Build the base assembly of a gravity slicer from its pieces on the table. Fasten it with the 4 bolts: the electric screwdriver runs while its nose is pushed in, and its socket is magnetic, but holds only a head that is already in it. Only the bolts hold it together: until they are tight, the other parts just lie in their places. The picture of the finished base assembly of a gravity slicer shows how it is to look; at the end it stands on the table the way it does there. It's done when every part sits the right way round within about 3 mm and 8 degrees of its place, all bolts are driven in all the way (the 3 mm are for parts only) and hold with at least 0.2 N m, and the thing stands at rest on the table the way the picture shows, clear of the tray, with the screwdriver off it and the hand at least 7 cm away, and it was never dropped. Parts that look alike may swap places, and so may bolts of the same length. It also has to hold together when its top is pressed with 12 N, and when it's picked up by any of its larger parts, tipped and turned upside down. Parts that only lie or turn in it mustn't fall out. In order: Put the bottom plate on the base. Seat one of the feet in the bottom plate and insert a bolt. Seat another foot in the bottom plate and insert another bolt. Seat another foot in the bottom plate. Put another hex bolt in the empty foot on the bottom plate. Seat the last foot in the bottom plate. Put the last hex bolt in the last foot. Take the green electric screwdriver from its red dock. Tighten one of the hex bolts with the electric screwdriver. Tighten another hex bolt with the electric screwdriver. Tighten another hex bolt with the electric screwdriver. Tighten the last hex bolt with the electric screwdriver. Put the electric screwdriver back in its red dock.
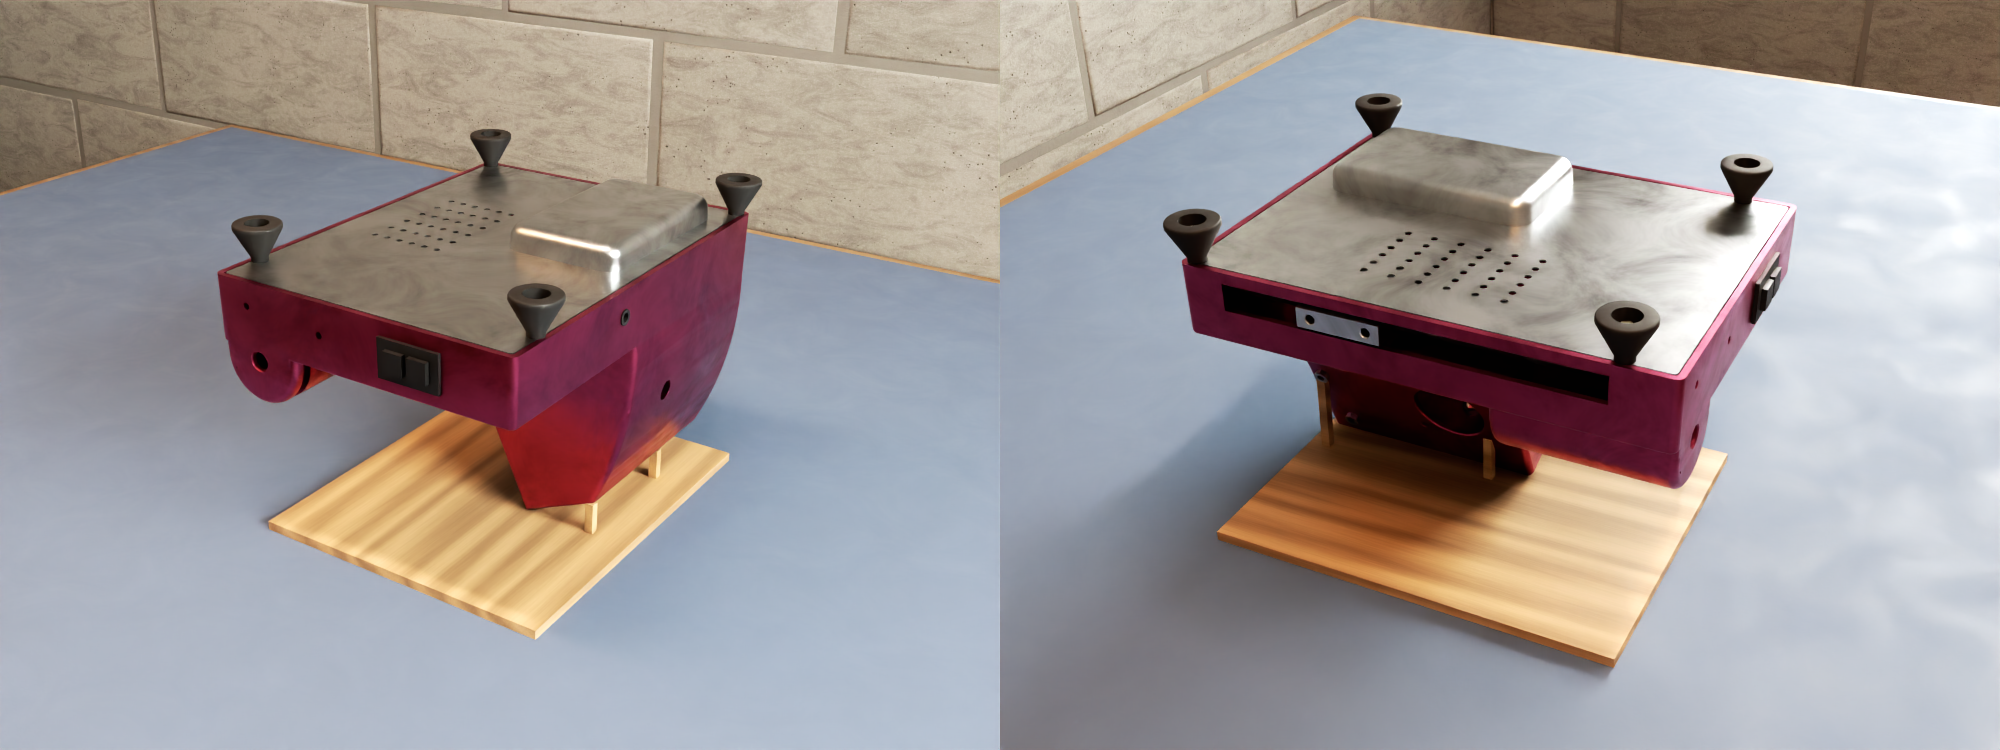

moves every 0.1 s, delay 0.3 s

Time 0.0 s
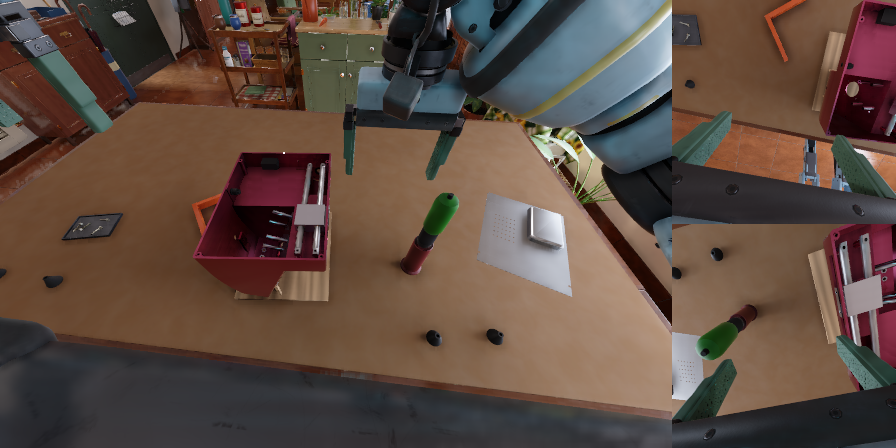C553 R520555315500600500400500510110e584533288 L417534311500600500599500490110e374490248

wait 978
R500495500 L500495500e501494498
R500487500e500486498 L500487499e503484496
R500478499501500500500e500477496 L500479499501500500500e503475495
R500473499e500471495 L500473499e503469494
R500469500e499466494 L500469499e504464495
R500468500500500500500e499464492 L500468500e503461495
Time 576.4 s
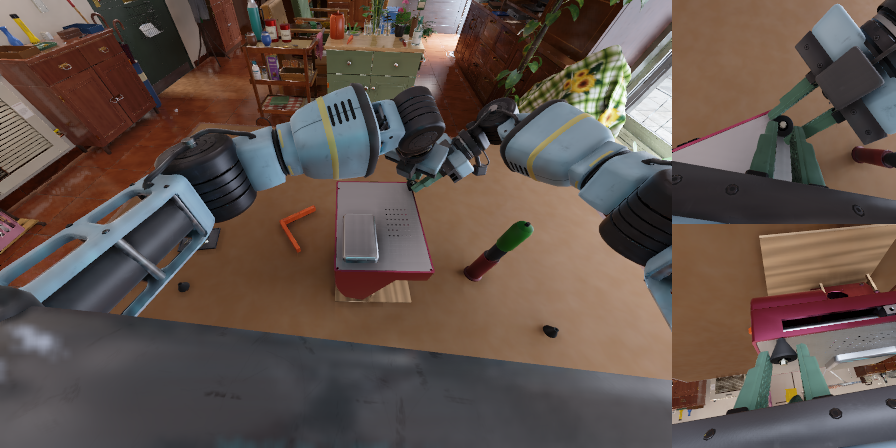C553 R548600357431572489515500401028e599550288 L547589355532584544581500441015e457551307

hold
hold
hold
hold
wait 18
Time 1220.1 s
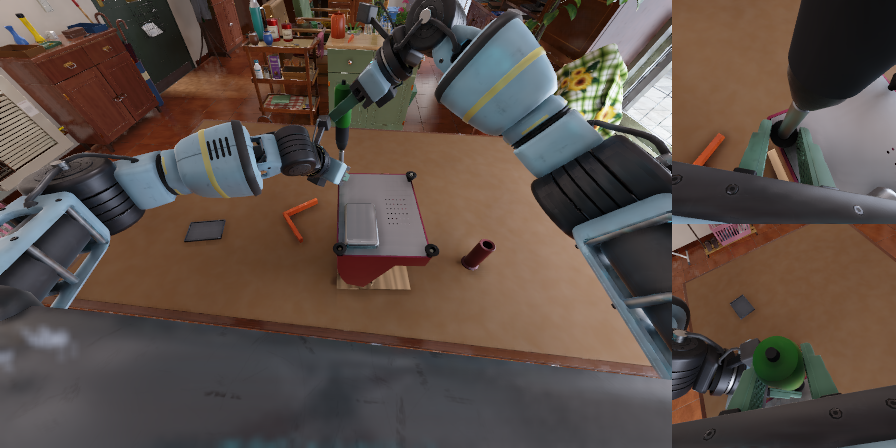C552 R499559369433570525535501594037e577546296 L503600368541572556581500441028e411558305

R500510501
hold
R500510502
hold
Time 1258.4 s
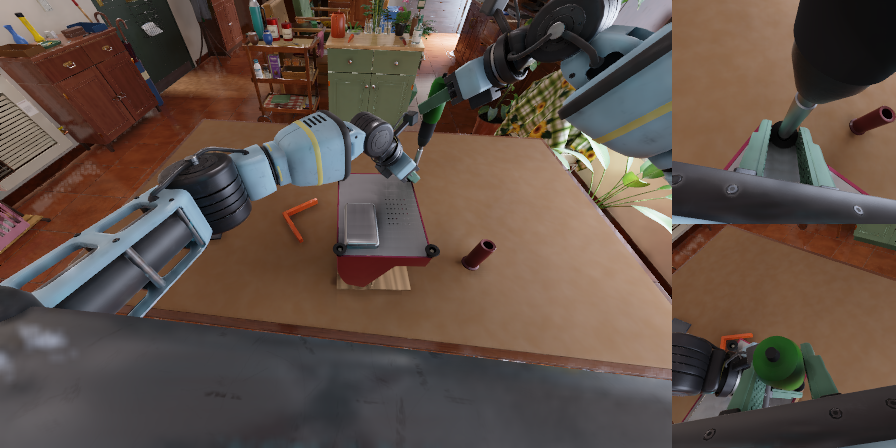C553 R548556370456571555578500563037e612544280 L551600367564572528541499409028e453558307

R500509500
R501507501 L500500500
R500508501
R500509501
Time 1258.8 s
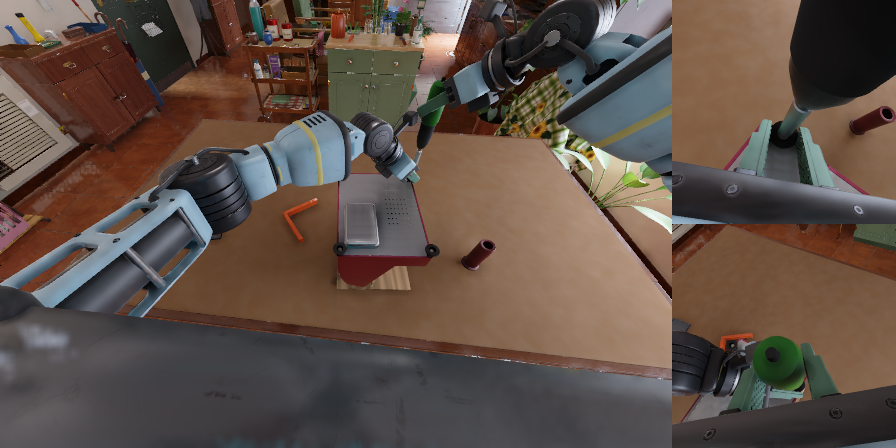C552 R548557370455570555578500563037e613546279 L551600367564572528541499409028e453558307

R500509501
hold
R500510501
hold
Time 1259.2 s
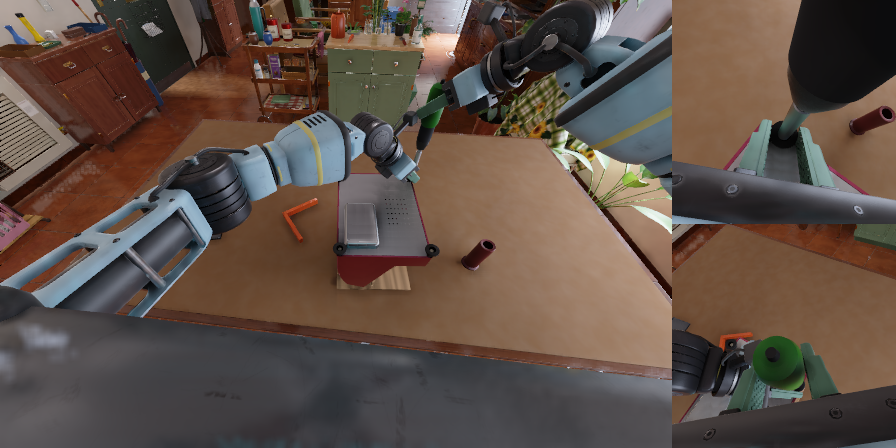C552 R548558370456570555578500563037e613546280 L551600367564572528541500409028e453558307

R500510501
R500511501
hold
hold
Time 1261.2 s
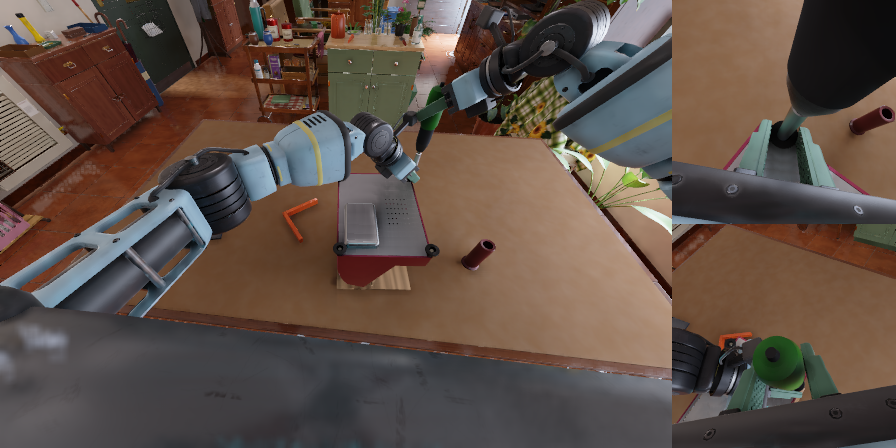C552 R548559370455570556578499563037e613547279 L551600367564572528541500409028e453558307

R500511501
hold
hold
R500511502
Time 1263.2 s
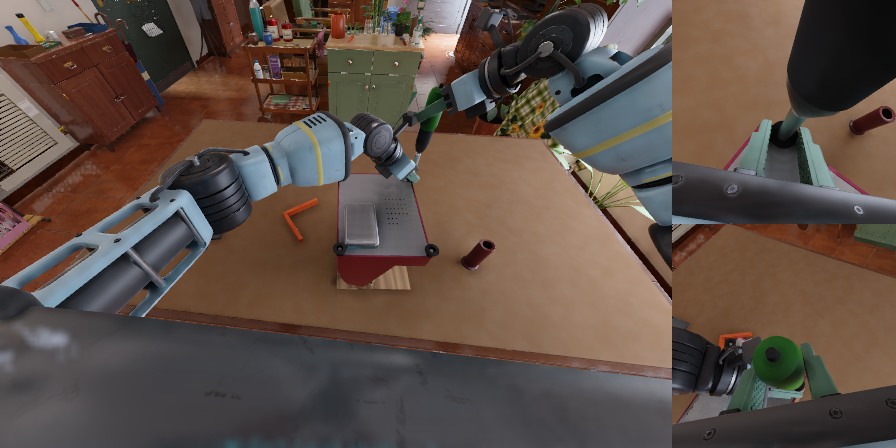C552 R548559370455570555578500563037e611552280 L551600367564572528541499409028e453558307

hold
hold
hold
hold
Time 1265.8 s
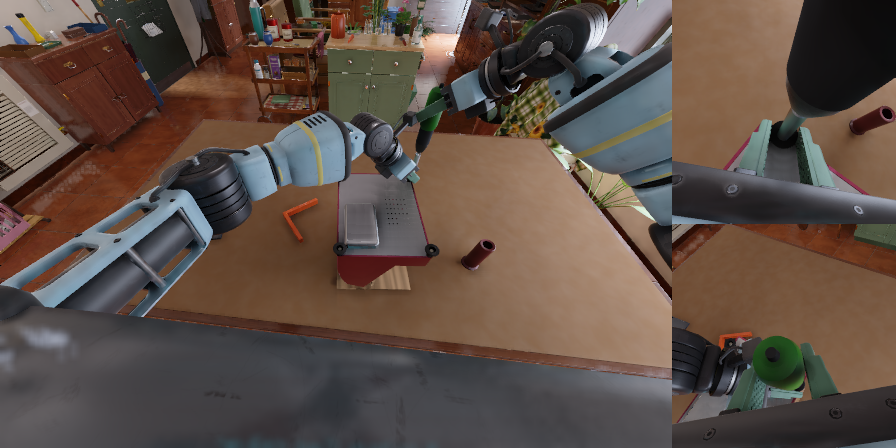C552 R548559370455570555578500563037e611552280 L551600367564572528541499409028e453558307

hold
hold
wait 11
L500500500500500500514
hold
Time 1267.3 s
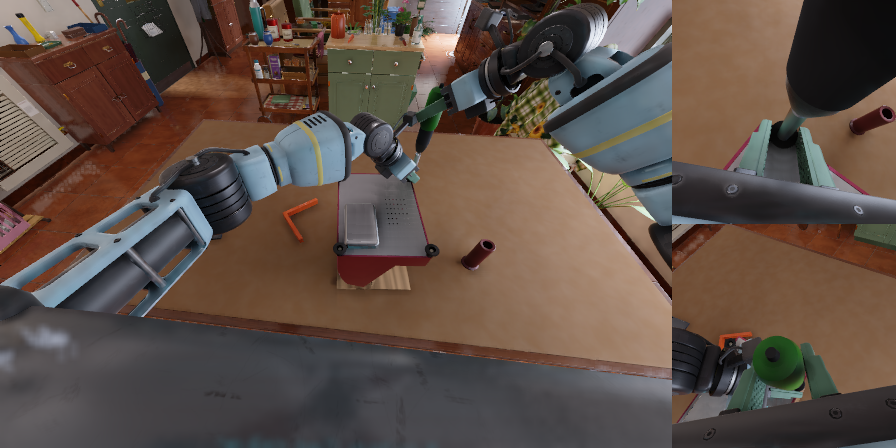C552 R548559370455570555578500563037e611552280 L551600367564572528541500409028e453558307

hold
hold
R500510502 L499500501
R500508502 L498498501
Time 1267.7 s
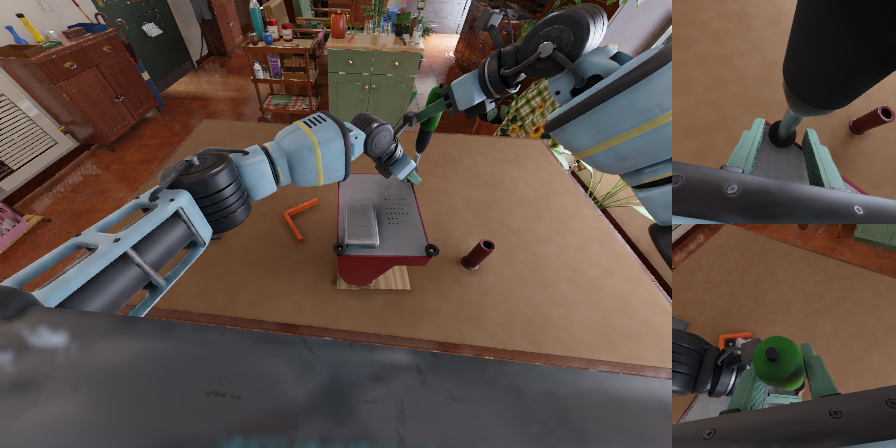C552 R548559370455570556578499563037e611553281 L551600367564572528541500409042e453558307

R500504501 L495495500500500501500
R501497501 L491492498499500502500
R502491499500498500500 L486489496499500503500
R505487496500495499500 L480487495498500504500
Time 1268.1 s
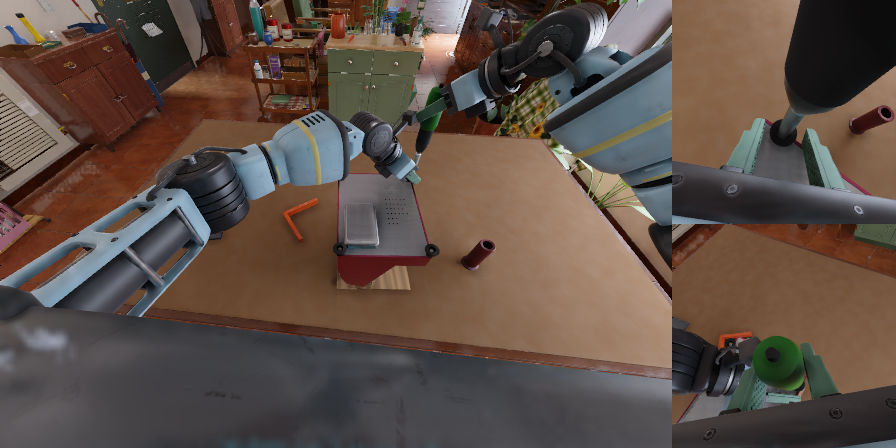C552 R548559370455570555578500563037e611552280 L551599367564572528541500409042e452558307

R509481491500493499500 L474485493497500506500
R514486487499491499500 L467485492496500507500
R518493483500489500500 L462487492496500508500e472484504
R523499480500487500500 L457487493496500509500
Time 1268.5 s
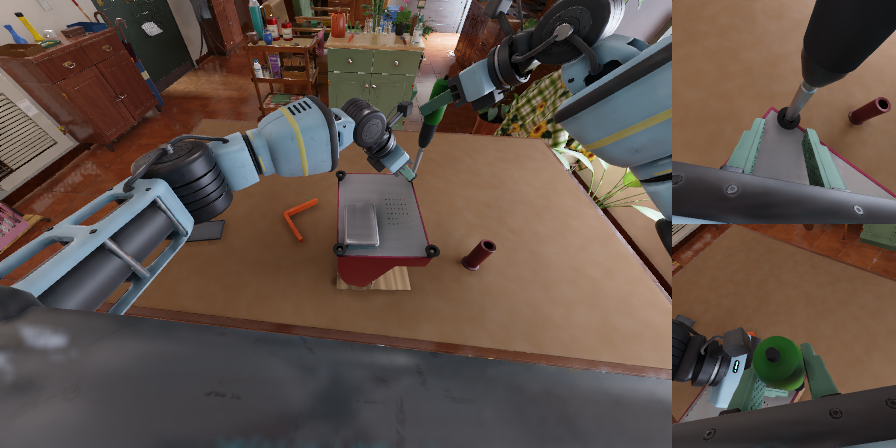C553 R549555368453570553575500567037e611551280 L543594364560575527541500409042e446554308

R527504476500486500500 L454487493496501510500
R531506473500485500500 L451487493495501510500
R533510470499485500500 L449488492495500509500e468485497
R534513469499486500500 L447488493495500509500
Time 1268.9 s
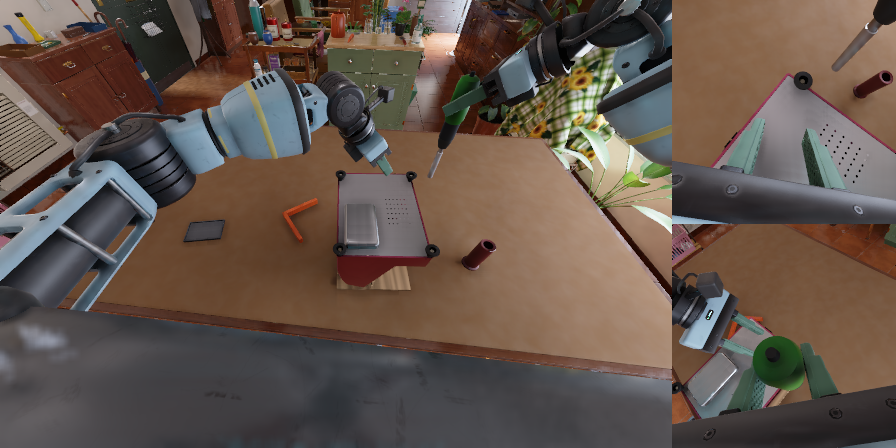C553 R557552361445571544562500578037e616550276 L526588361550583523541500409042e434547310

R534515469500486500500 L446488494495500510500
R535516469500485499500 L446488493496500510500
R534515471499486500500 L447489493496501509500e471487491
R531517473499487500500 L446490494495501509500
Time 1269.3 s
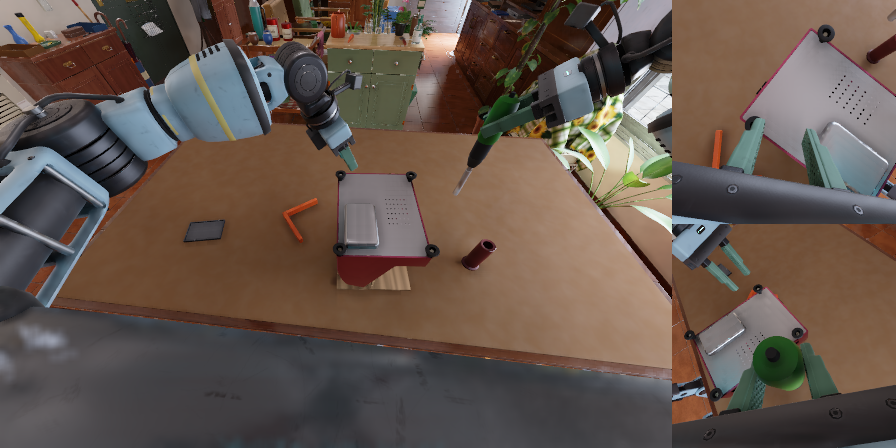C553 R572557348437571531544500590037e625553267 L504582358538591517541500409042e420541308

R528517476499488500500 L447492493495500509500
R525519479499489500500 L448492493495500509500
R521518482500491500500 L450492494496500509500
R517518485500493499500 L452493494496500509500e479490489
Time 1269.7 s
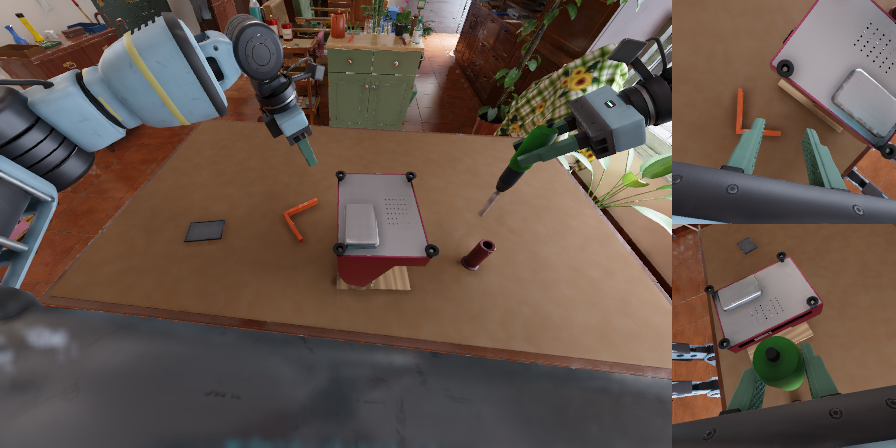C553 R586564336432571518525500597037e631556257 L481577356526596511541500409042e407537305

R512516489500494500500 L455495494496500509500
R508515493 L458497495496500508500
R505510496500499500500 L462498496497500507500
R502508498 L466501496497500506500
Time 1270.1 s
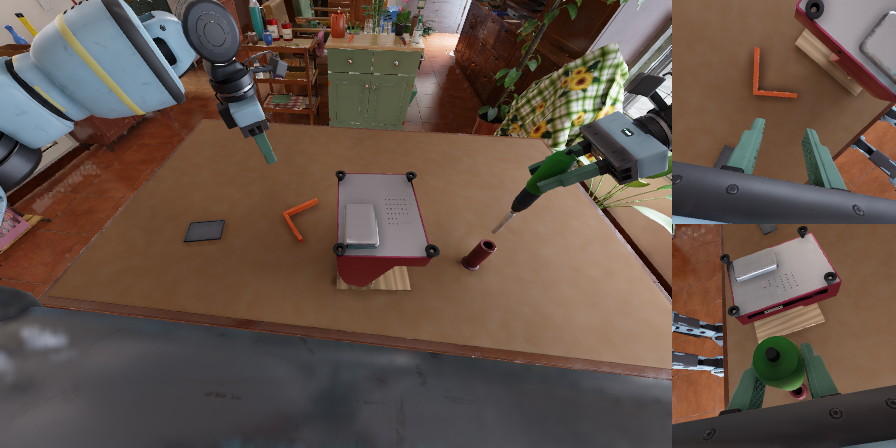C553 R594571329430571509513500599037e634557251 L460573352514599506541500409042e397533300

R500504499 L473503497498500505500
L480504498498500504500
L486504498499500503500
L492504499
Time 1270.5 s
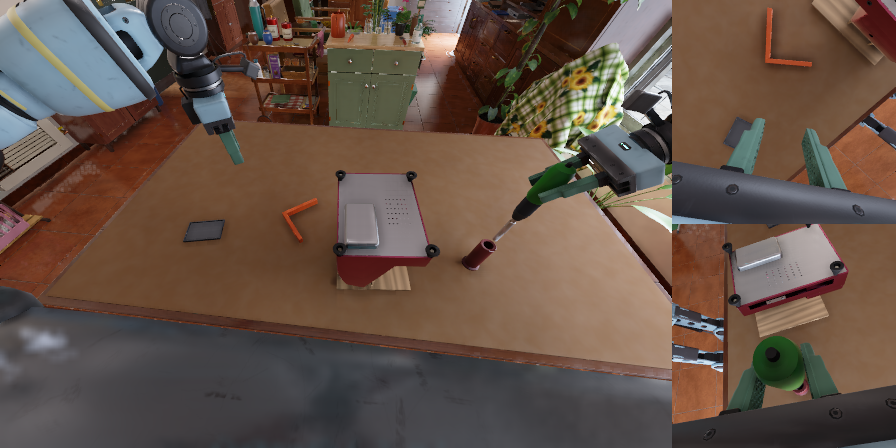C553 R596576327430571508511500599037e635559249 L445573350504600501541500409042e390532295

L496503499
hold
hold
hold
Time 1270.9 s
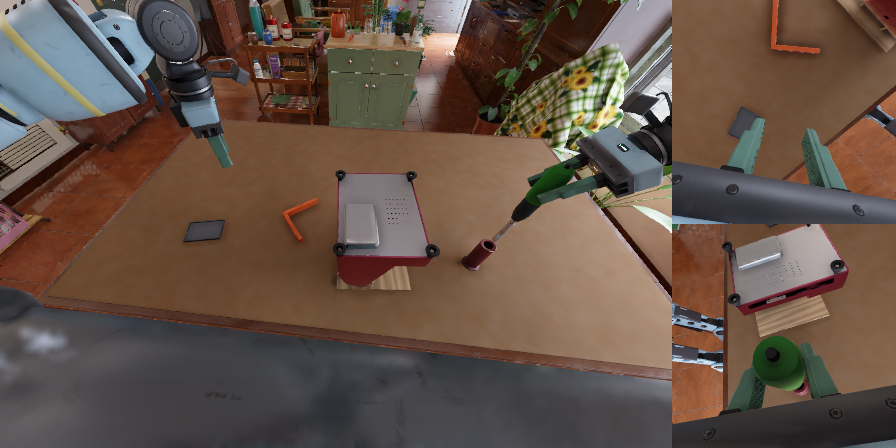C553 R596576327430571507511500599037e635559249 L439574350501600500541500409042e387532294

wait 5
R500501500
R500504500
R500509499
R500514499
R500517499
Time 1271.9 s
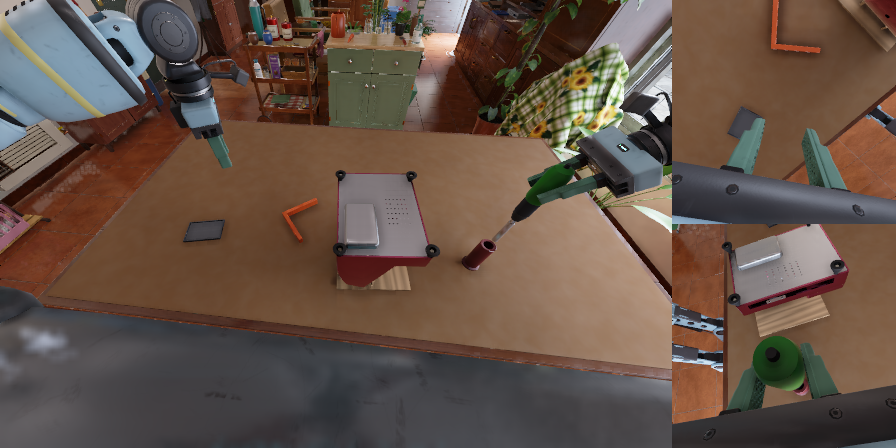C553 R596576327430571507511500599037e635559249 L439575350501600500541500409042e387533294

R501520499
R501525499
R501530499
R500531499
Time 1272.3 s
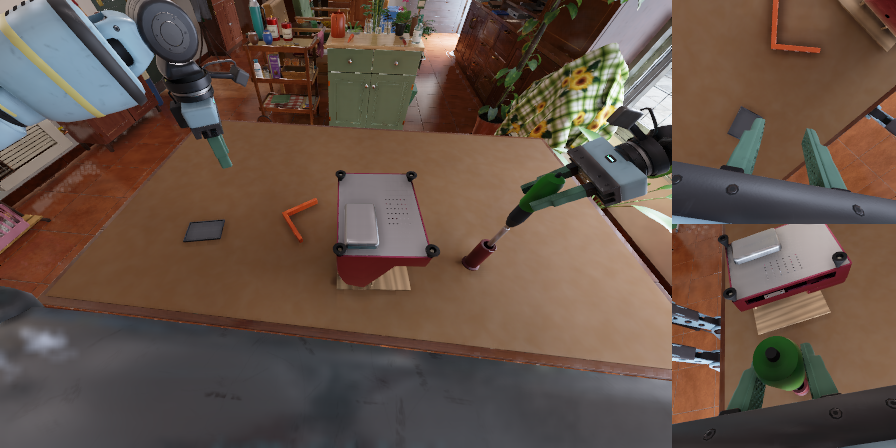C553 R596581327430571507511500599037e635561248 L439575350501600500541500409042e387533294

R500530500
R500526500
R500520500
R500513500
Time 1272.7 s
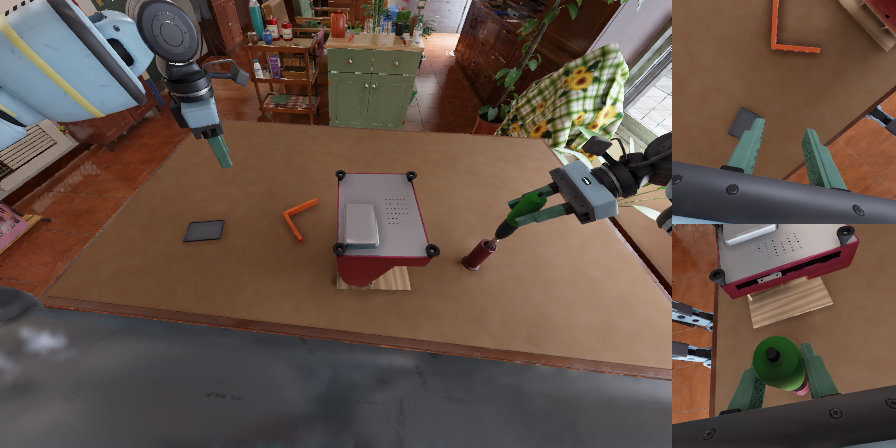C553 R596594327430571507511500599037e635565246 L439575350501600500541500409042e387533294

R500509500
R501505500
R501503500
hold
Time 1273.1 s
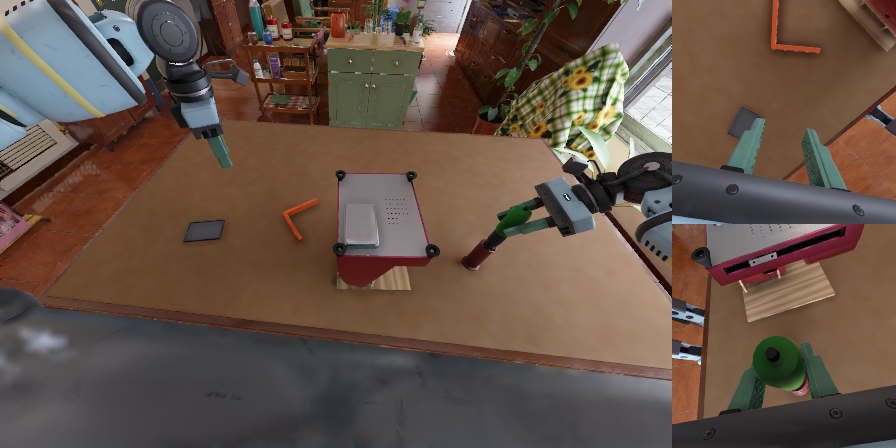C553 R596604327430571507511500599037e634569245 L439575350501600500541500409042e387533294

hold
hold
hold
hold
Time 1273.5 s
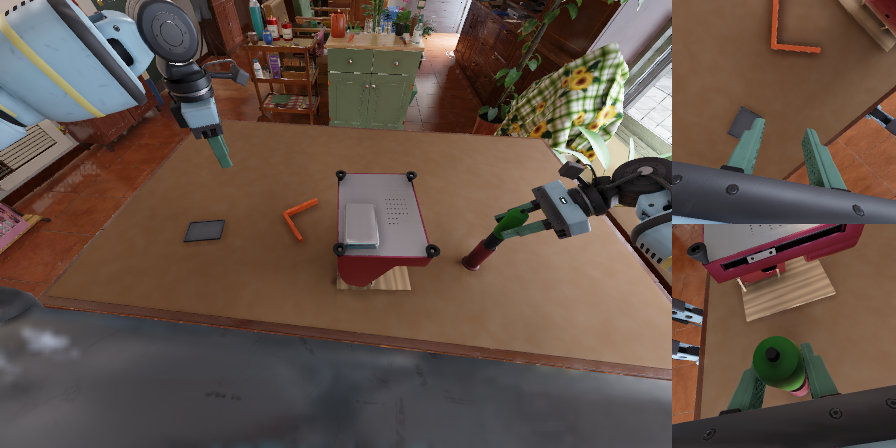C553 R596605327429570508511500599037e633569246 L439575350501600500541500409042e387533294

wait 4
R501501499499500499529
hold
hold
R500500500
hold
hold
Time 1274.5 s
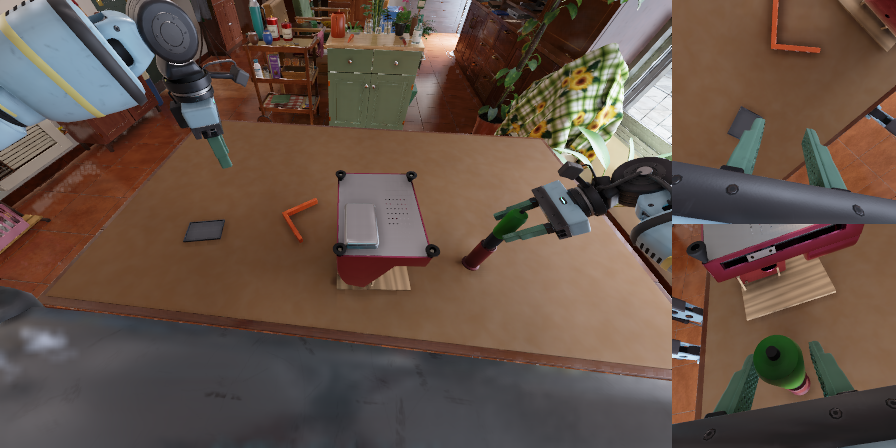C553 R596606327430571507511501599054e633569246 L439575350501600500541500409042e387533294

R501499500
R504496500
R508491499
R514485498
R518481498
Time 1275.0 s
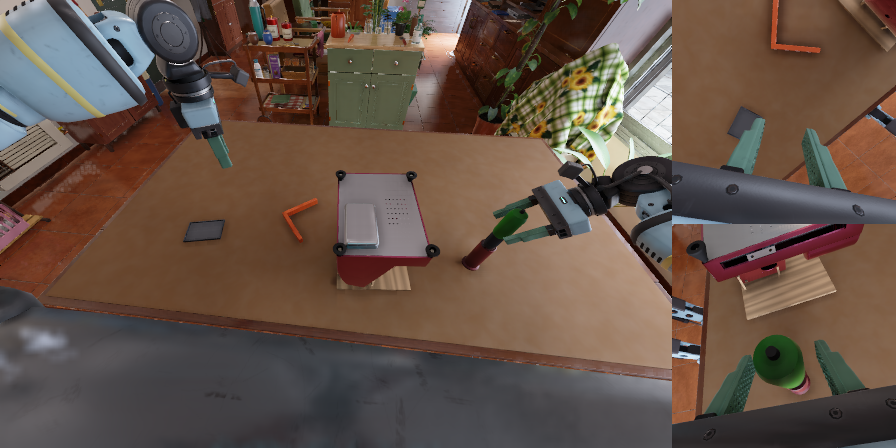C553 R596605327430571507511501599066e633569246 L439575350501600500541500409042e387533294

R520479498
R519481499
R515486499
R509491499
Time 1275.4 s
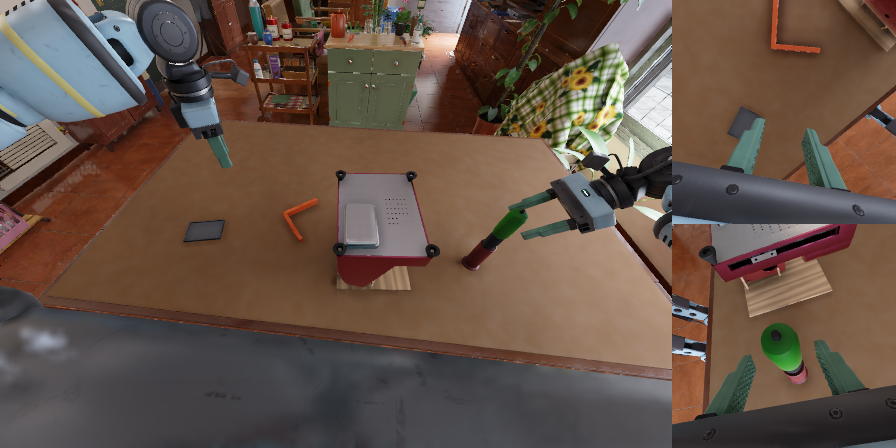C553 R602600326430571507511501599066e635567245 L439575350501600500541500409042e387533294

hold
hold
R500500500
hold
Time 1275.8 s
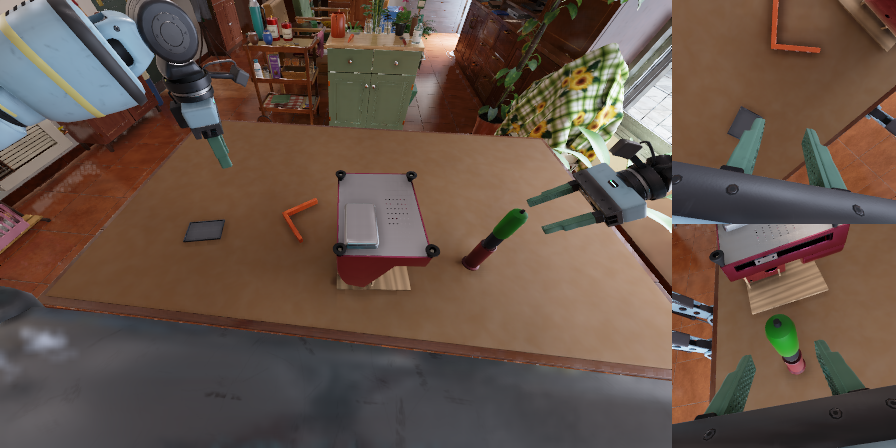C553 R608593326430571507511501599066e635564246 L439575350501600500541500409042e387533294

hold
hold
hold
hold
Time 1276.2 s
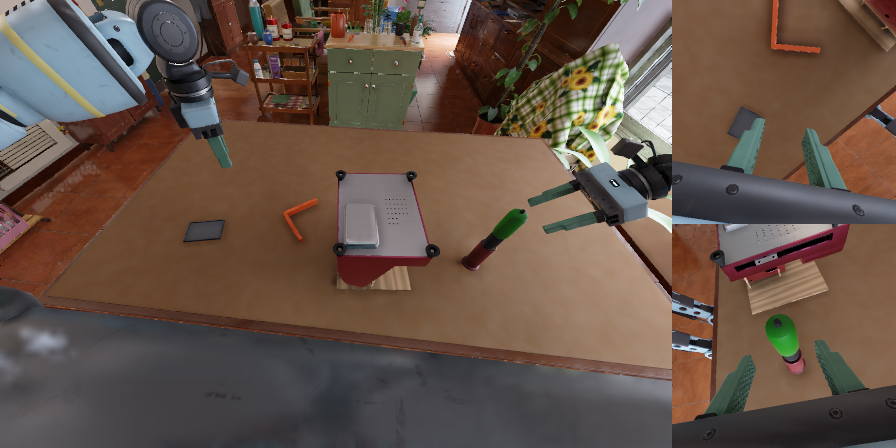C553 R608593326430571507511501599066e635563246 L439575350501600500541500409042e387533294

hold
hold
hold
hold
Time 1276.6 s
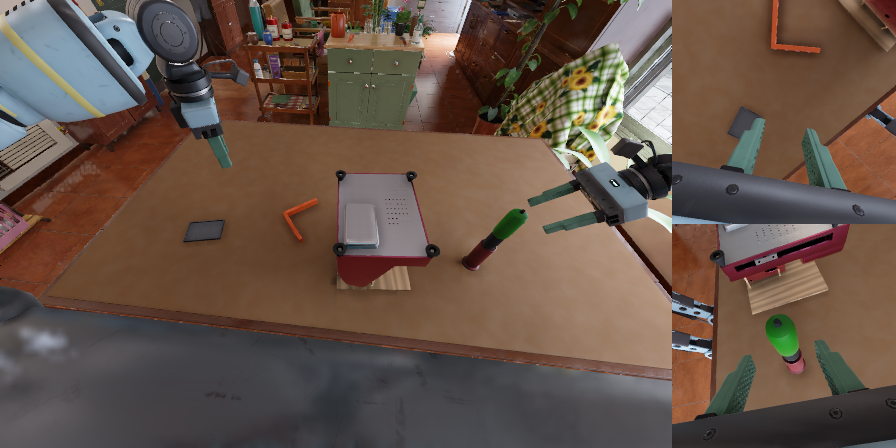C553 R608593326430571507511501599066e635563246 L439575350501600500541500409042e387533294

done
